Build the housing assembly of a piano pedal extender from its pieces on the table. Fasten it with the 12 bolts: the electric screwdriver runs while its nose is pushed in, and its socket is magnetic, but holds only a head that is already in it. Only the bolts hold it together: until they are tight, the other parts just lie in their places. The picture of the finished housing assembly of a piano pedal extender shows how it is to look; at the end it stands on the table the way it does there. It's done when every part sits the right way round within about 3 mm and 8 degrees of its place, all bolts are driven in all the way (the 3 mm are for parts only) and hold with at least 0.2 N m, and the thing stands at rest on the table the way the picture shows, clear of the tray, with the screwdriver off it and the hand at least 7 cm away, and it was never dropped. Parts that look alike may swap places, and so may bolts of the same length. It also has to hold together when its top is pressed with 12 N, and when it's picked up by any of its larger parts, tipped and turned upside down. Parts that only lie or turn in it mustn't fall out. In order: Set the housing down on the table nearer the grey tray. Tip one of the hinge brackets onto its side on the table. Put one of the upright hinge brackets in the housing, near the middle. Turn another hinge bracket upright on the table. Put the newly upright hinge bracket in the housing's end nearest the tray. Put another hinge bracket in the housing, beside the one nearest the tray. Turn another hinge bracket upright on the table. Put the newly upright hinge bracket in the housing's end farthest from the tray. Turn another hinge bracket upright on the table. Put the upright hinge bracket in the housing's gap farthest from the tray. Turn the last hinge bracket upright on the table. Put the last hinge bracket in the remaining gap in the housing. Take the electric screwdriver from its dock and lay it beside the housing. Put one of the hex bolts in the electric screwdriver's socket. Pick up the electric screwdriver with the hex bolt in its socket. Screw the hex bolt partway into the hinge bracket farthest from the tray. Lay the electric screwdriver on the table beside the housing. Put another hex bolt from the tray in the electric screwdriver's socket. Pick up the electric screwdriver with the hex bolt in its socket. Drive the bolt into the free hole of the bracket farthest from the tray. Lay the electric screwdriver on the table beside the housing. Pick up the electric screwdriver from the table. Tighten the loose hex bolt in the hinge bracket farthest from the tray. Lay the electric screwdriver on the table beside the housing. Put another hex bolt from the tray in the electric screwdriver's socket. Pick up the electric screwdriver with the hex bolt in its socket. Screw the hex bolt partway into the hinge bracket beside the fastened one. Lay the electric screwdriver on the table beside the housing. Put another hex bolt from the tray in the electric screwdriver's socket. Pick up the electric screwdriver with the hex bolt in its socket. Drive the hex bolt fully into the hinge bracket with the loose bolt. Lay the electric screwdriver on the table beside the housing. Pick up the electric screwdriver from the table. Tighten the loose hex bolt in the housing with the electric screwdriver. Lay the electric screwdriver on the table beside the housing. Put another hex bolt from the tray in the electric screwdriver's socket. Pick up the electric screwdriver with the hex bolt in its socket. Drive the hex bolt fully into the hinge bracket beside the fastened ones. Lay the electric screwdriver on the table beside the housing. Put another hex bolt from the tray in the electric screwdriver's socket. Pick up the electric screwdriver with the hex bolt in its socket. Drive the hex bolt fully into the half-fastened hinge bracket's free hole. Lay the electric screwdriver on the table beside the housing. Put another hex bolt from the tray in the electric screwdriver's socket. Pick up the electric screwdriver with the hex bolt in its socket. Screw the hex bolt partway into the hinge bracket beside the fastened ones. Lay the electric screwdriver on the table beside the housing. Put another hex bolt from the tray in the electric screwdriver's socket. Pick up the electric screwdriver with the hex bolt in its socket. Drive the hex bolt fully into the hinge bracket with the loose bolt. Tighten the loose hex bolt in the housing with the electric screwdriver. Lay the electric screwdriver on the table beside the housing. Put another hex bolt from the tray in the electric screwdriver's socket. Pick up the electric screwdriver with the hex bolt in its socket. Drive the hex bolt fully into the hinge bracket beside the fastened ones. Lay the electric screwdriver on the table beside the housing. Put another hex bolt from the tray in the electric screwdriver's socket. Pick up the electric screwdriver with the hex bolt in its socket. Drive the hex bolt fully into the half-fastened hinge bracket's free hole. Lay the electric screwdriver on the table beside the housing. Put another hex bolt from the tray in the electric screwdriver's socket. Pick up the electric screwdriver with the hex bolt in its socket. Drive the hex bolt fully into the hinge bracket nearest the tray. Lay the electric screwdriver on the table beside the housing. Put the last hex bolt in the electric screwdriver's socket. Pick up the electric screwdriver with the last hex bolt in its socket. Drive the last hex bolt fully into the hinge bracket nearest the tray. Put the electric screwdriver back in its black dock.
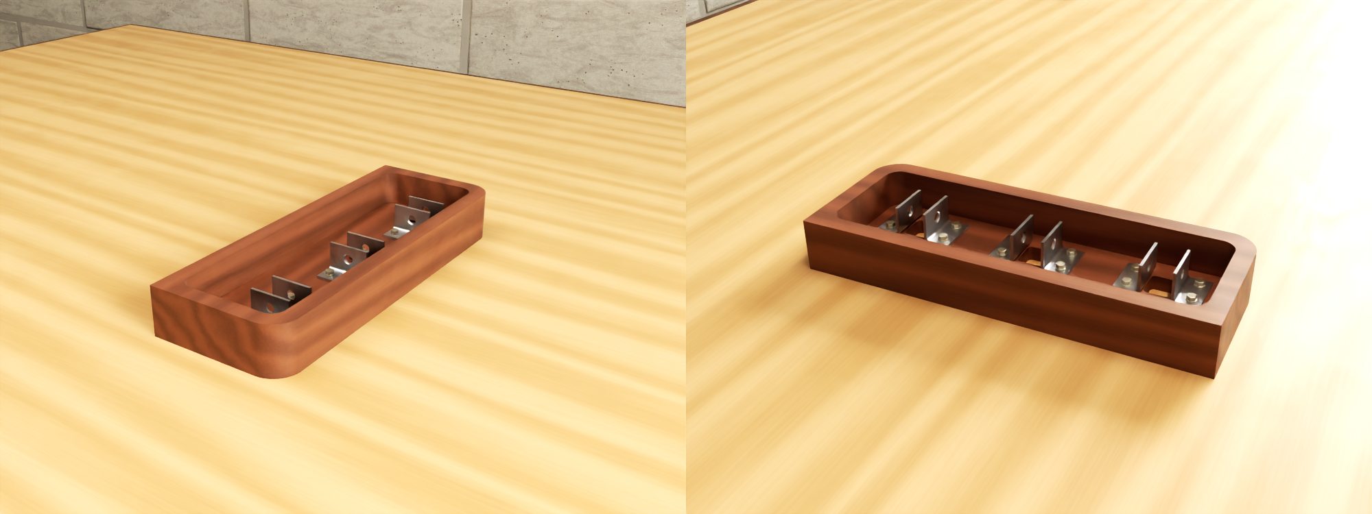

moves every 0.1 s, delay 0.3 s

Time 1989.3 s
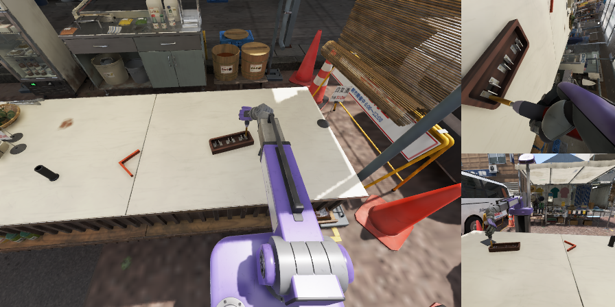C554 R523684447526571565404515523010t515537621i521565623m504557621r488558620l472559608e537638385 E495554

hold
R501498499
hold
hold
